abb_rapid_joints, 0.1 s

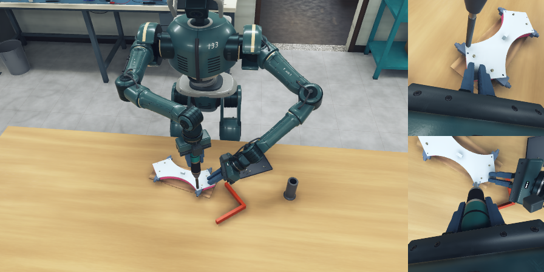R joints 92 1 -87 62 -89 94 -148, 524 34 204, -1 0 -100, -48 88 1, 36. L joints 74 46 -104 93 -56 25 -62, 487 83 48, 18 -75 -64, -97 -24 0, 9. Torso joints 365. Base. Camera 1281 192 1123, -69 -11 -72, -12 99 -4
T_ROB_R: MoveAbsJ [92.1,1.4,-87.1,61.6,-89.3,93.7,-148.2], vmax, fine, tool0;
T_ROB_R: g_MoveTo 36.1;
T_ROB_L: MoveAbsJ [73.8,46.1,-104.4,93.4,-55.7,25.2,-61.6], vmax, fine, tool0;
T_ROB_L: g_MoveTo 8.9;
Set_torso [365.3];
Set_base [0.0,0.0,0.0];

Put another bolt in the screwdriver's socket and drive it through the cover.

T_ROB_R: MoveAbsJ [91.6,1.3,-87.3,61.4,-89.4,93.4,-148.4], vmax, fine, tool0;
T_ROB_R: g_MoveTo 26.4;
T_ROB_L: MoveAbsJ [73.6,45.9,-104.6,93.1,-55.7,25.5,-61.6], vmax, fine, tool0;
T_ROB_L: g_MoveTo 9.5;
Set_base [0.0,0.2,0.0];
